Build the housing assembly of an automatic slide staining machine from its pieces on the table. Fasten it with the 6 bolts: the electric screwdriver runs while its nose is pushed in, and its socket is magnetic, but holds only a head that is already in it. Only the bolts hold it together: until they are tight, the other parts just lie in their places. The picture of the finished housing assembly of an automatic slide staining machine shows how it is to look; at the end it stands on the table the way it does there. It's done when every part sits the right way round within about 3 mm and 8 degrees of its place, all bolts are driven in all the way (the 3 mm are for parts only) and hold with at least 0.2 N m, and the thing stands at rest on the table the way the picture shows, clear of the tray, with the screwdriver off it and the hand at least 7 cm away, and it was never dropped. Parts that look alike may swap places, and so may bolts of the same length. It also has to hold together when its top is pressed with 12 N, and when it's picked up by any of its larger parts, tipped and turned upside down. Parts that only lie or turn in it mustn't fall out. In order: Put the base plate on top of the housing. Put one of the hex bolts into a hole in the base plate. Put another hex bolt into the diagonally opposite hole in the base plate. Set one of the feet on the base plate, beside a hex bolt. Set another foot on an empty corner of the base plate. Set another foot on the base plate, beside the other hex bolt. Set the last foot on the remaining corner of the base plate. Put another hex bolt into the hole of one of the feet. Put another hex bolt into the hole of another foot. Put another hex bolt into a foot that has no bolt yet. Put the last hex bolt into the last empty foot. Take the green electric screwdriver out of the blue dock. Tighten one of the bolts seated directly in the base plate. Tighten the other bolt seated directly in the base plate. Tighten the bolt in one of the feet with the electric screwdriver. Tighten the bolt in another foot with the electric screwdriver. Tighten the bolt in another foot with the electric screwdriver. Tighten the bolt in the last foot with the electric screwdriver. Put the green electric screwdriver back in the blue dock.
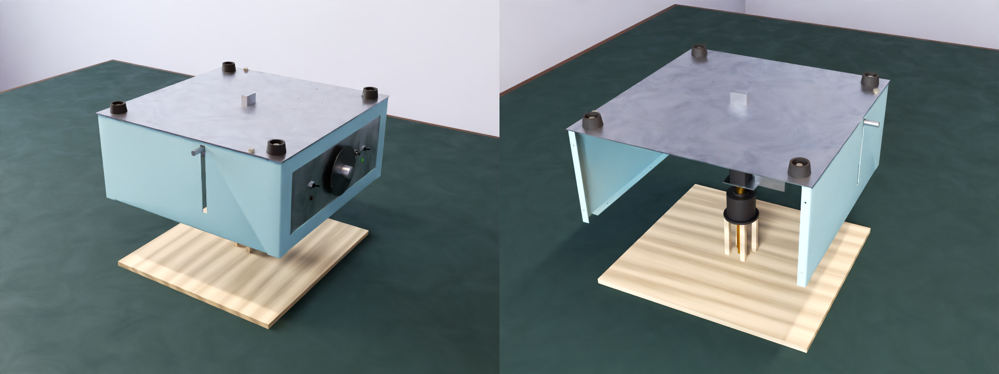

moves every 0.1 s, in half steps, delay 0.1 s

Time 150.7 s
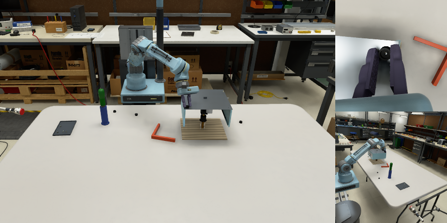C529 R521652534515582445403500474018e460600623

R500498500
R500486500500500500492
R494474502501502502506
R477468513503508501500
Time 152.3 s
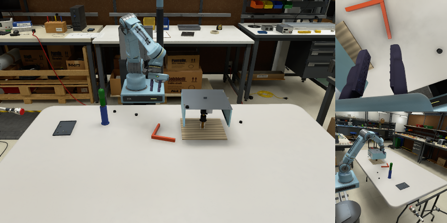C529 R473644567488592464406500533030e439570653

R416500555511532496500
R420502554511530496500e471480541
R423506555512530493500
R423514557512532493500
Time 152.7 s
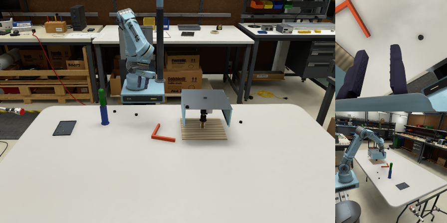C529 R455644579484596475416500554033e433565662

R423522562511532494500
R421534558508532493500
R424544553507534491500
R431552550509534490500
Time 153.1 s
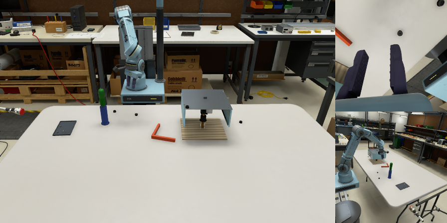C529 R438650592485598485431500573033e429562670

R437558548509532490504
R442562544507530491500
R443566541505530492500
R445566540505530492500
